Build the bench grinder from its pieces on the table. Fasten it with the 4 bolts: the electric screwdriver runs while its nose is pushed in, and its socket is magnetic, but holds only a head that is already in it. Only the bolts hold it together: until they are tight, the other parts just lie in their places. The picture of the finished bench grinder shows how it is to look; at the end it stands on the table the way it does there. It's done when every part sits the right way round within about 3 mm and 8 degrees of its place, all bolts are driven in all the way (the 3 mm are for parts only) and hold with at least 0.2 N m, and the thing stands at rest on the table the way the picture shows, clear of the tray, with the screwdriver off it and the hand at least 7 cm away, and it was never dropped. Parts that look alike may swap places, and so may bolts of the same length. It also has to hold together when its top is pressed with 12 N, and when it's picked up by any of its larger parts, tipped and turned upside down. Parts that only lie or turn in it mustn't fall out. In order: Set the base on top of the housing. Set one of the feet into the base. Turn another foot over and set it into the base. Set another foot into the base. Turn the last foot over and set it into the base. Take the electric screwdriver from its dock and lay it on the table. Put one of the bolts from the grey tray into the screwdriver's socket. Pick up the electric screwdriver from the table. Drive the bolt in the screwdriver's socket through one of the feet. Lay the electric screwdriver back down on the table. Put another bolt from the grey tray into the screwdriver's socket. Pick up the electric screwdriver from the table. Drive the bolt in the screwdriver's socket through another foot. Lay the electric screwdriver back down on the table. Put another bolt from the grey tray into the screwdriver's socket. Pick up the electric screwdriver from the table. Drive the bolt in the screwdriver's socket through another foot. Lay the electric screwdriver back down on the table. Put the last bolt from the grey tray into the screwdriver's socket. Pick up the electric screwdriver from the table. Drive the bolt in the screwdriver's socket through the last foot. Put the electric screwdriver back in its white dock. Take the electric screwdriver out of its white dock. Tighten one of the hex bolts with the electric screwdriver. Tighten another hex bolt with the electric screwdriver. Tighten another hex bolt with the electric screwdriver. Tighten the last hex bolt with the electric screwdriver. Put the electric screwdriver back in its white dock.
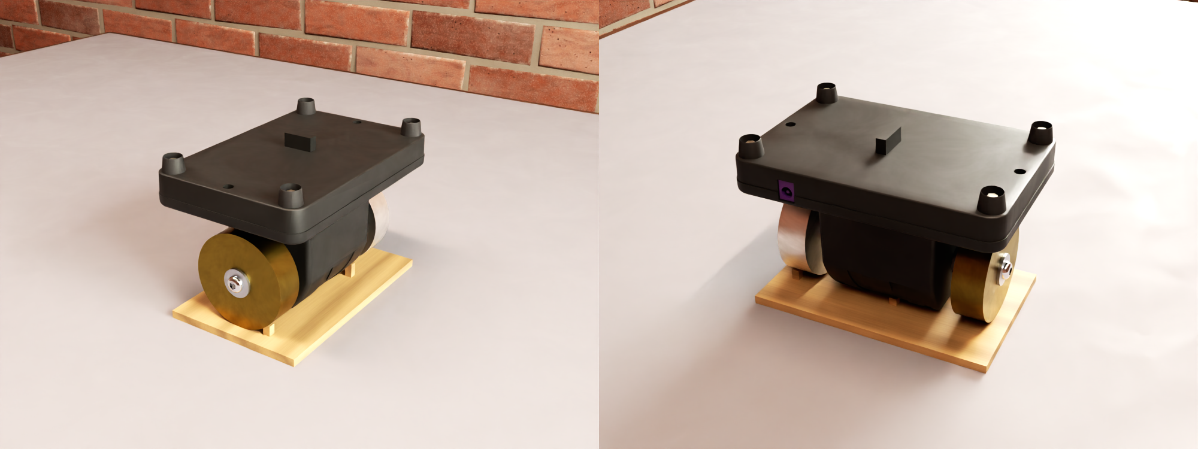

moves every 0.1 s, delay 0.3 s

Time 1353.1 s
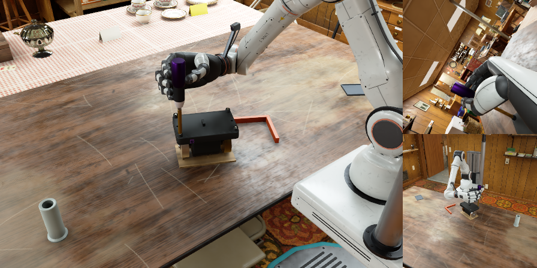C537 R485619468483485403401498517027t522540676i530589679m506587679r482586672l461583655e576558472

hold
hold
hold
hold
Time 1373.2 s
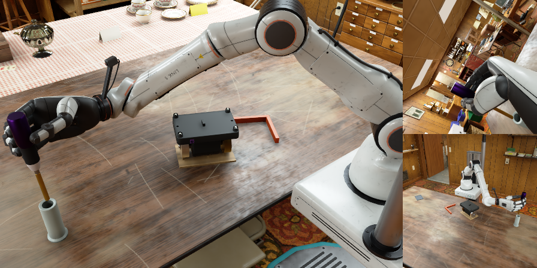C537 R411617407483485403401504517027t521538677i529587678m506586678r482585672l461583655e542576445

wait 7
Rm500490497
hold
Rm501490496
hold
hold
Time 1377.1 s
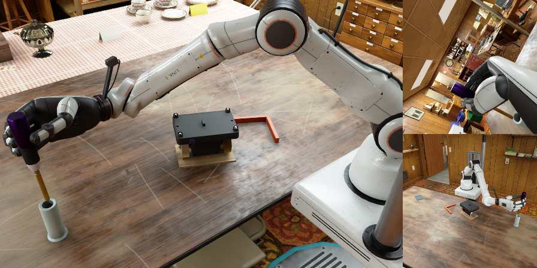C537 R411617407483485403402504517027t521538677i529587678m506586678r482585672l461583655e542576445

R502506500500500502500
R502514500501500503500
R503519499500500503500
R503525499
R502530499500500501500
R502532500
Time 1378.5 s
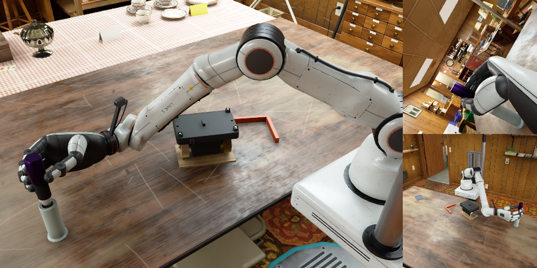C537 R412644408483485403401500517027t521538677i529587678m506586678r482585672l461583655e533592447

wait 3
R502499499
R502500500
R501501500
R501502500
R501502500
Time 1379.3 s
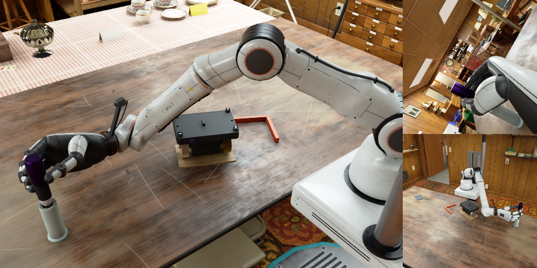C537 R412644407483485403401500517027t521538677i529587678m506586678r482585672l461583655e533592447

R501502500
R501503500
R502503499m501489495
R502501499
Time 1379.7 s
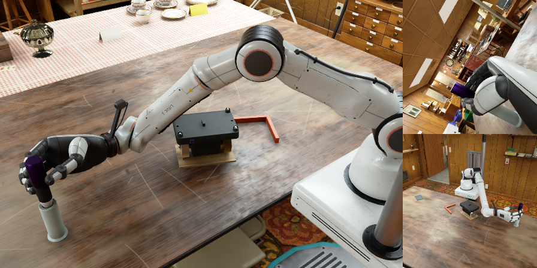C537 R412645408483485403401500517027t521538677i529587678m506586678r482585672l461583655e533593448

R501499499
R501499500
Rm500490496
hold
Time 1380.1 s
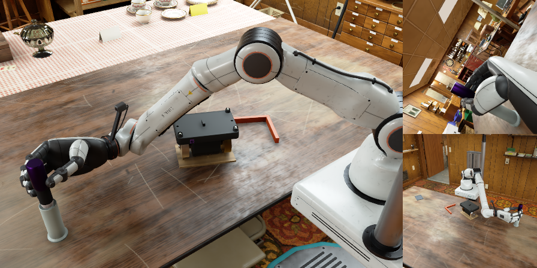C537 R412647408483485403401500517027t521538677i529587678m506586678r482585672l461583655e532594448

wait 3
R501499500t502531491i500482494m501491497r500497499
Rt501514497i500492498m500496499r500499500
Rt500499500i499500500m500501500r500501500
Ri499501500r500501500l500501500
Rt500499500i500502500m500502500r500502500l500503500
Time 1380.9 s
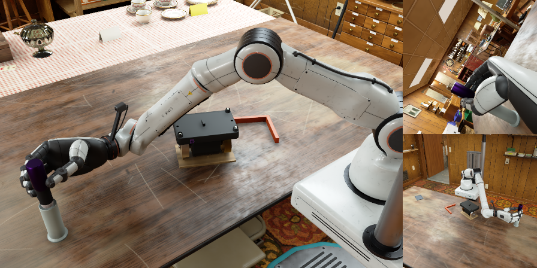C537 R412647408483485403401500517028t521537677i530587678m506586679r482585672l461583655e532594448

Rt500499500i500502500m500502500r500503500l500503500
Rt500497499i500505499m500505499r500505500l500505500
Rt500493499i500510499m500511499r500512500l500512500
Rt500490500i501514500m500515500r500516500l498521500
Rt501490500i501515500m500516500r500517500l499521500
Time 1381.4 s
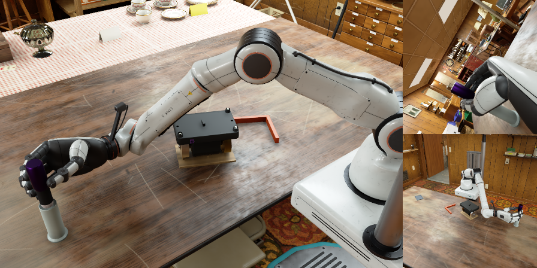C537 R411647408483485403401500517035t521534677i529591678m506590678r482589672l461587655e532594448

Rt501495500m500510500l501514500
hold
hold
Rt500501500
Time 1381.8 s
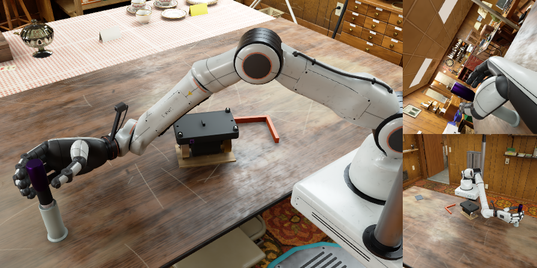C537 R411647408483485403401500517064t521523677i530608678m506608678r482609673l460611655e532594448

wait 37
R502499502
R503499505
R503500509
R503500513
R503497517
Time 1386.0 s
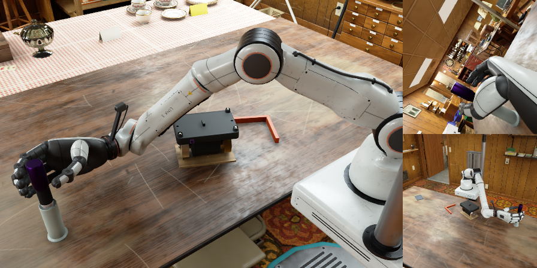C537 R412647408483485403401500517064t521524677i530609678m505609678r482610673l461613655e532594448

R502493521500501500500
R500489519502501500500
R498486515504500500500
R498484510506499499500
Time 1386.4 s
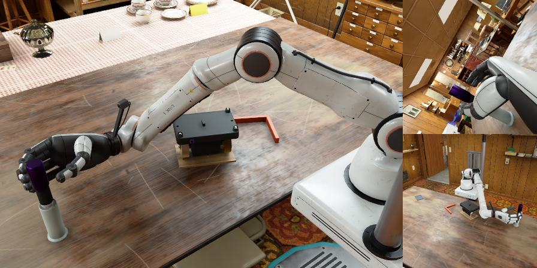C537 R412647414483485403401500517064t521524677i530609678m505609678r482610673l461613655e533595451

R499486506508500499500
R500489502507500500500
R501493500506500500500
R501496499
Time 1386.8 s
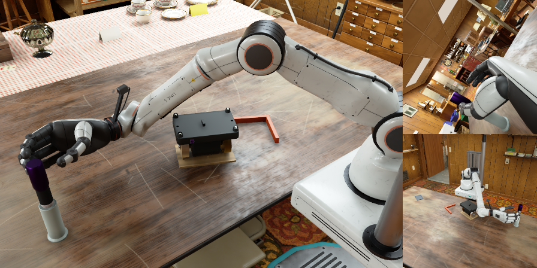C537 R411642421483492402401500517064t521524677i530609678m506609678r482610673l461613655e536590454

R501497500
hold
hold
hold
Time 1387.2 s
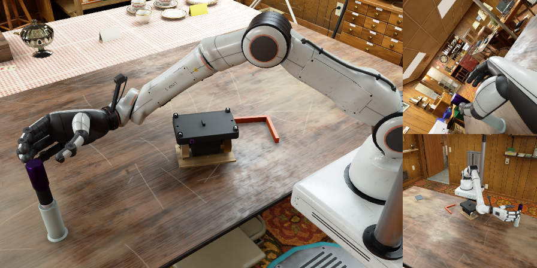C537 R411640421483499402402499517064t521524677i530609678m506609678r482610673l461613655e537587454

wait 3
Rt513508501i500500498m500500499
Rt552533493i501496490m500503495r500500497l499499499
Rt572563472i502501481m501507490r500502492l498494495
Rt556585448i502507479m501504485r499501484l496489486
Rt515578445i502509484m501507487r500496483l496485481
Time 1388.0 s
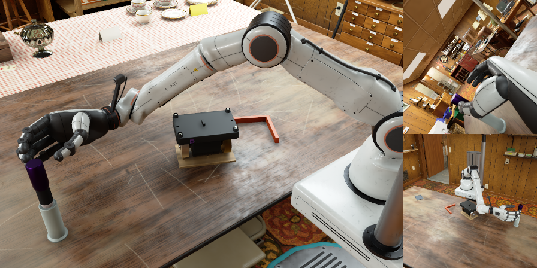C537 R411640421483499402402499517059t531529677i530608676m506609677r482610672l461613655e537587454

Rt494547466i501505492m501506492r499501489l496493482
Rt494518485i501502496r500503494l497498490
Rt496505497m500501499l497501495
Ri500500499r500501499l499501498
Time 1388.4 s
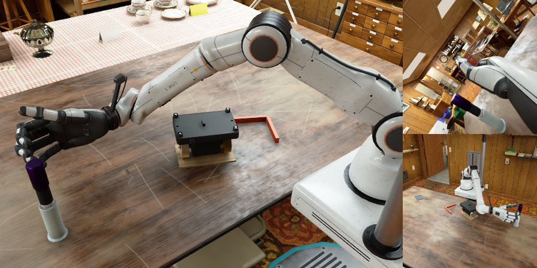C537 R411640421483499402402499517000t595630617i533614651m507618659r482607652l457596634e537587454

Rt498502499
Rt499501499
hold
hold
hold
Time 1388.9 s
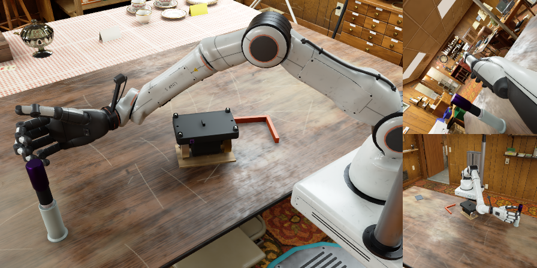C537 R411640421483499402402499517000t591636613i533614649m507619658r481611650l455598629e537587454

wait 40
R501499494
R500499487
R498498479
R497498473501500499500
R496498468
R496498468
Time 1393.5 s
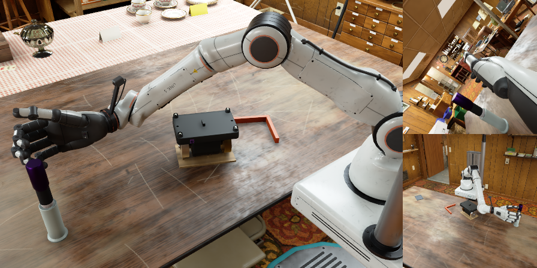C537 R410640417483499402402499517000t591636613i533614649m507619658r481611650l455598629e537587452

R496498470
R497497470
R500498473
R503499476
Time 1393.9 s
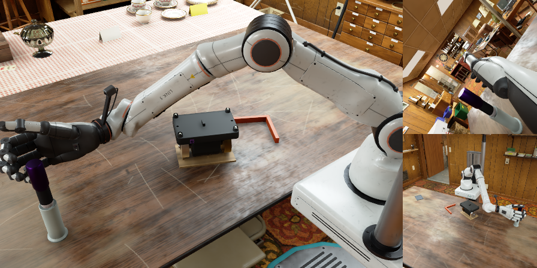C537 R408640402483500401401500517000t591636613i533614649m507619658r481611650l455598629e535586445

R506499481
R507499484
R507498486
R508499489
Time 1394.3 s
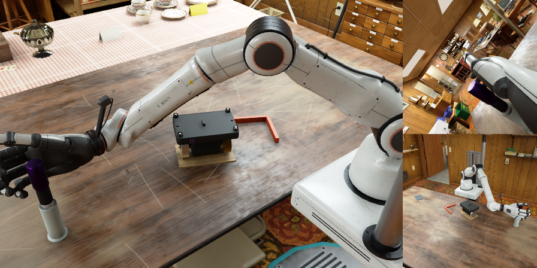C537 R408640392483500402402500517000t591636613i533614649m507619658r481611650l455598629e536584440

R508499491
R508499491
R506498492
R505499495
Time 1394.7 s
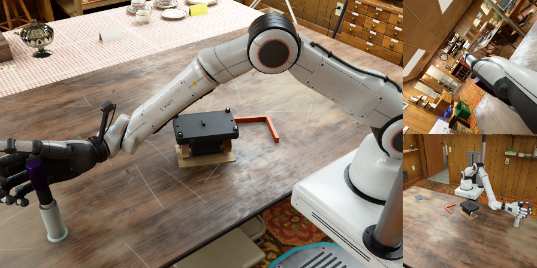C537 R411640387482500402402500518000t591636613i533614649m507619658r481611650l455598629e537582437

R503499497
R502499499
hold
Ri499483491m500482490r501483490l502486492
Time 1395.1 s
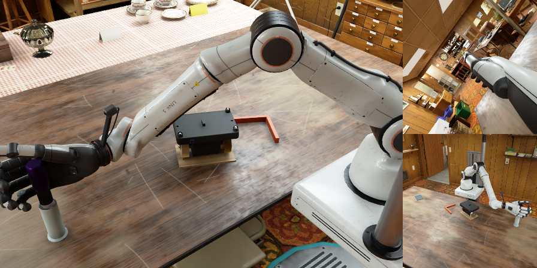C537 R412640384482500402402500518000t591636613i533614649m507619658r481611650l455598629e537581436

Ri499482490m500480489r501481489l502485491
Ri499483489m500481488r501482488l502486490
Ri500486487m500484486r501485486l501489488
Ri500487487m500486485r500487485l501490488
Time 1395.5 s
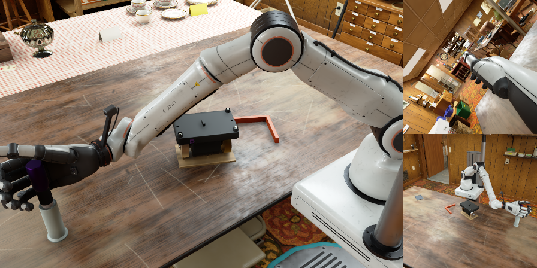C537 R412640384483500402402500517000t591636613i532599641m507603649r482596641l457586622e537581436

Ri500489486m500488484r500489485l501492487
Ri500492486m500491484r500491484l500501502
Ri500492485m500490484r500491484
Ri500492485m500490483r500491484
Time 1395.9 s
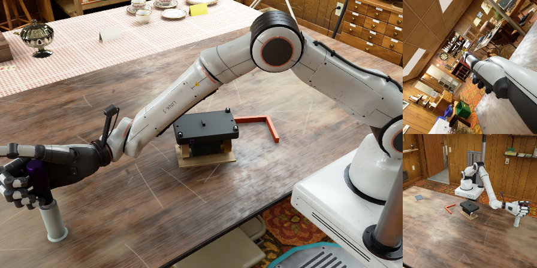C537 R412640384483500402402500517000t591636613i532584626m507586633r483580625l458574609e537581436

Ri500492484m500491483r500496493
R501497500i500498496m500498496r500500501l500499498
R501494501m500500501r500501500
R502491501i500500499m501500500
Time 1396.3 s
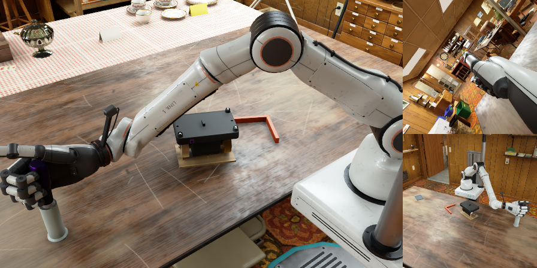C537 R412640384483500401401500517000t591636613i532573607m507573611r483568605l458576612e537581436

R502489500i500500499m500500499r500500499l500498498
R501491499i500500498m500500498r500500498l500498498
R501494500i500500498m500500498l500498498
Ri500499497m500499497r500499498l500499498
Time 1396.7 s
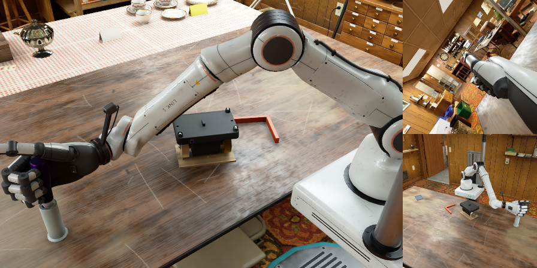C537 R412638384483499402402500517000t592635613i532571605m507571607r483568606l458574610e538579436

Rr500499498
Rm500499497r500499498l500499499
Ri500499497r500499497l500499499
Rm500500497
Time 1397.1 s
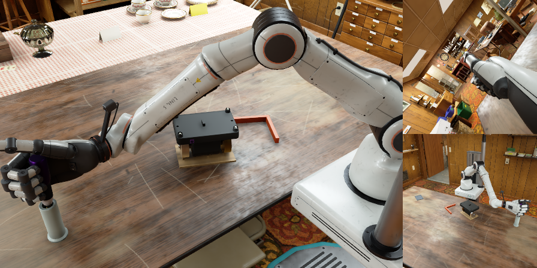C537 R412637384483499402402500517000t592635613i532571605m507570606r483567605l458573608e539579436

Rm500500497l500499499
R501498499502500501500m500500497r500500497l500499499
Ri500499497
R502498500501500500500m500500497r500499497l500499499
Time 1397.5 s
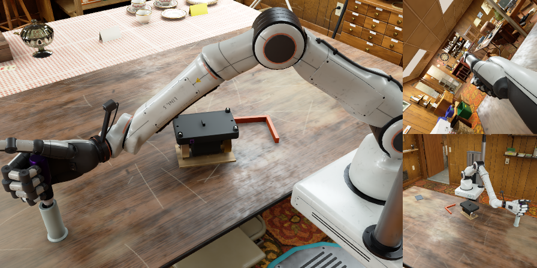C537 R412637384483499402402500517000t592635613i531569604m507569605r483566603l458572606e539579436

hold
Rm500500497l500499499
Ri500500497m500500497r500500497
Rl500499499
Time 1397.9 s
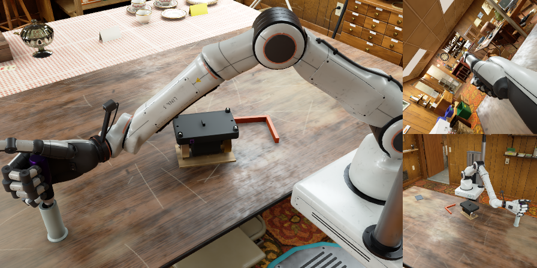C537 R412637384483500402402500517000t592635613i531568604m507568604r483564602l458570605e539579436

Rm500500497l500499499
Rr500500497
Ri501500497m500500497l500499499
Rr500500497
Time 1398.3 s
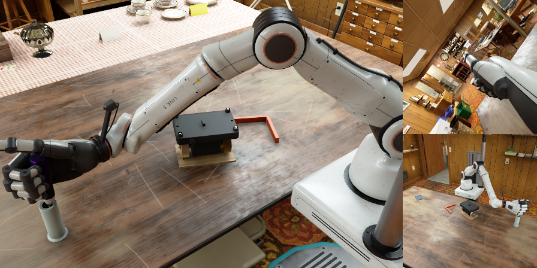C537 R412637384483500402402500517000t592635613i531568603m507568603r483564601l458569604e539579436

Rl500499499
Ri500500497m500500497r500500497
Rl500499499
hold
Rr500500497l500499499
Rm500500496
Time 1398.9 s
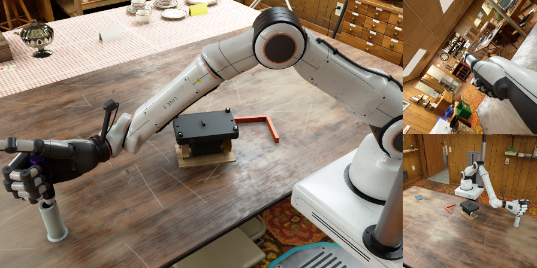C537 R412637384483500402402500517000t592635613i532568603m507567603r483563600l459568603e539579436

Rl500499499
Rr500500497
Ri500500497l500499499
hold
Rr500500497l500500499
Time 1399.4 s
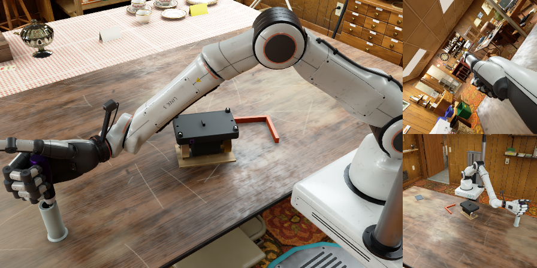C537 R412637384483499402402500517000t592635613i532568603m507567603r483562600l459567601e539579436

Rl500500499
hold
Rm500500496r500500497l500500499
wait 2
Rl500500499
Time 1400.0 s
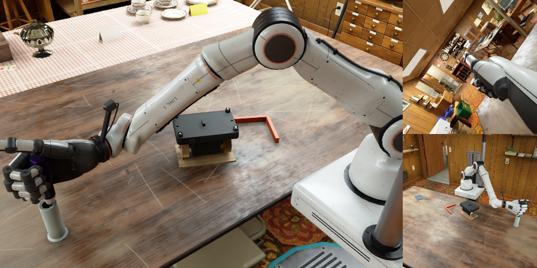C537 R412637384483499402402500517000t592635613i531567603m507566602r483562600l459566600e539579436

Ri500500496r500500497
hold
Rl500500499
hold
hold
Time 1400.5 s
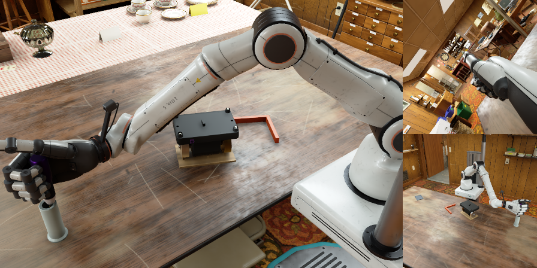C537 R412637384483499402402500517000t592635613i531567603m507566602r483562599l459566599e539579436

Rm500500496
Rl500500499
hold
Rr500500497
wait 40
R501496500
R501491499
R501484499
R501476499
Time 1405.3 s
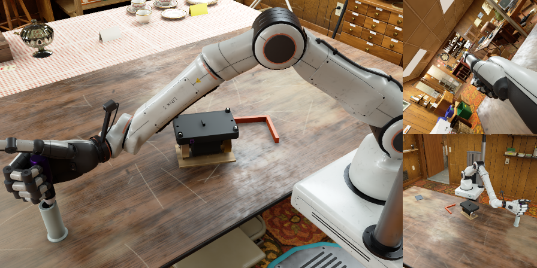C537 R412637384483499402402500517000t592635613i531567602m507566602r483561599l459566598e539579436

R500467498l500500499
R500460497
R501458498
R502457499502500500500
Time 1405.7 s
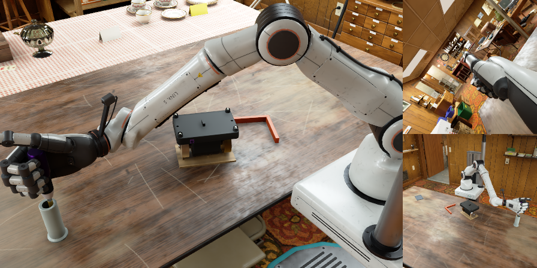C537 R412629384483499402402500517000t592635613i531567602m507565602r483561599l459566598e542574435

R503459501
R506463505
R511471512502499500500
R516479521502499501500
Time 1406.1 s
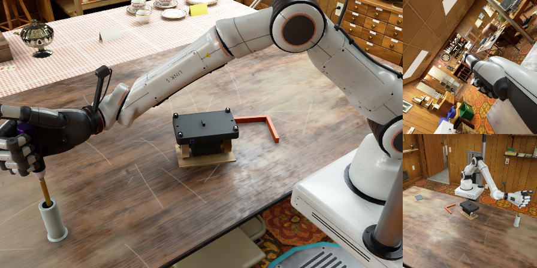C537 R412613383483500402402500517000t592635613i531567602m507565602r483561599l459566598e547568435

R521488528502499501500r500500497
R526495533502498501500
R529499536503497500500
R531501538503497500500
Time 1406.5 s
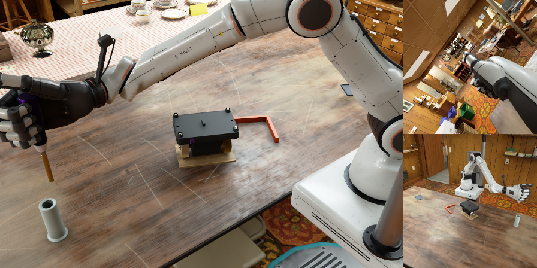C537 R417600390483501401401499517000t592635613i531567602m507565602r483561599l459566598e556560438

R531501537
R531501537501497500500
R531501538
R530501538502497501500
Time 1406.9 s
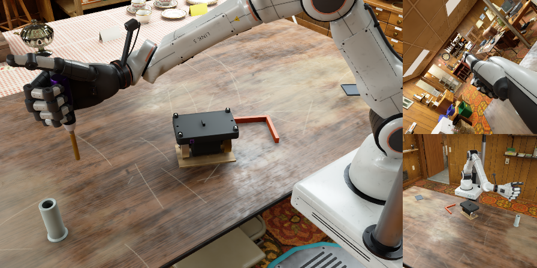C537 R430600406484504401401499516000t592635613i531566602m507565602r483561599l459566598e563555443

R531501538
R532501539501498500500
R532501538
R531502538500498500500
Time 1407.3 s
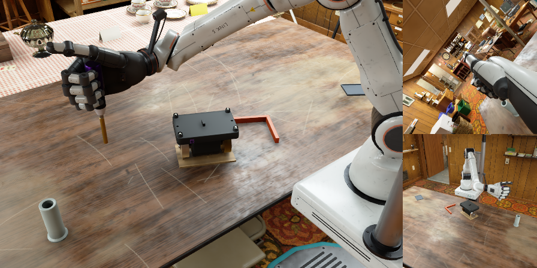C537 R441601420485504401401499515000t592635613i531566602m507565602r483561599l459566598e568553447

R531502538499499500500
R531502539499499500500
R531502538499499500500
R532502539499499499500i501500496
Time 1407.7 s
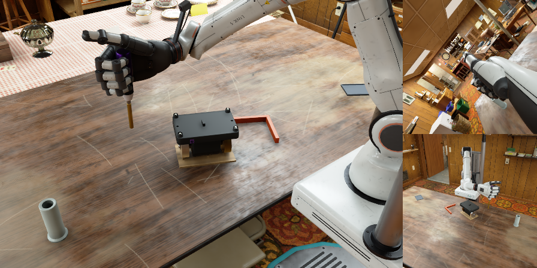C537 R455602437485504401401499515000t592635613i531566602m507565602r483561599l459566598e574551452

R531502537499500499500
R527504533499500500500
R523505527499500500500r500500497
R517506520499499500500
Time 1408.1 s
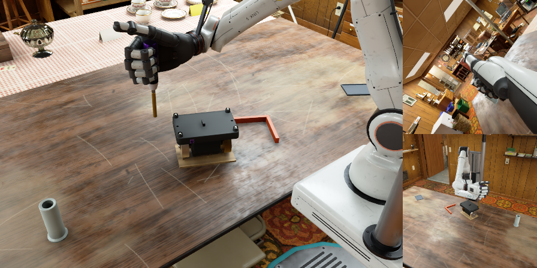C537 R468603454484502401401501516000t592635613i531566602m507565602r483561599l459566598e579550458

R511506512
R506505506500499501500
R503503502
hold
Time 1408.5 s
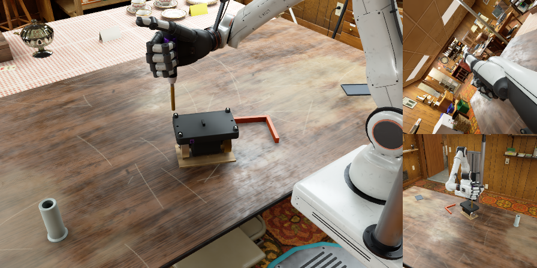C537 R478606467482499402402502518000t592635613i532566602m507565602r483561598l459566598e582551463

hold
hold
hold
hold
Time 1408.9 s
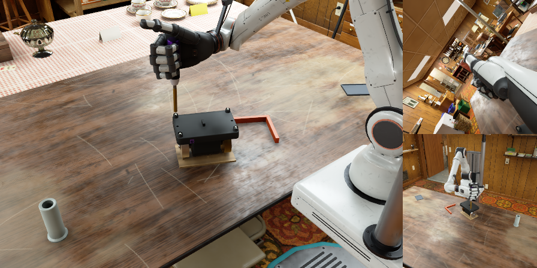C537 R479608468482498402402501518000t592635613i532566602m507565602r483561598l459566598e581552464

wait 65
R502501499
R502503499
R502503500
R502503500
R502503500
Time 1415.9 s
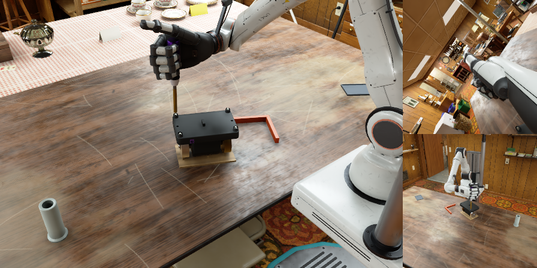C537 R479608467482499402402501518000t592635613i532566602m507565602r483561598l459566598e581552464

R501503500
R501504500l500500499
R501504499
hold
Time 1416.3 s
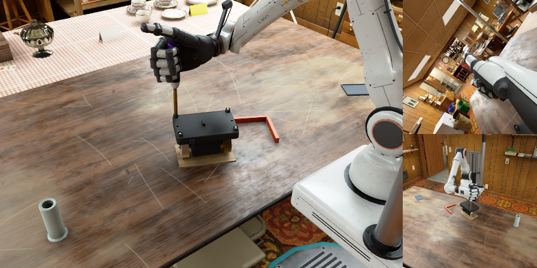C537 R479610468482499402402501518000t592635613i532566602m507565602r483561599l459566598e580553465

R502502500
R502502500
hold
R501503500
